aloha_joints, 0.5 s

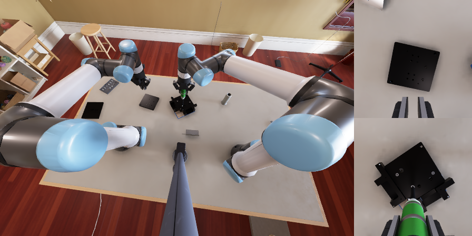R joints 40 8 100 109 91 40, 384 24 219, 1 0 -100, -1 -100 0, 31. L joints -2 -19 127 108 90 -2, 401 300 202, 0 0 -100, 0 -100 0, 12. Camera -100 7 842, 42 5 -91, 12 -99 0
[-0.039, -0.324, 2.215, 1.885, 1.573, -0.043, 0.14, 0.699, 0.143, 1.751, 1.901, 1.581, 0.704, 0.36]

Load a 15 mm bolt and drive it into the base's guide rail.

[-0.039, -0.324, 2.215, 1.885, 1.573, -0.043, 0.14, 0.698, 0.151, 1.768, 1.924, 1.581, 0.704, 0.00]
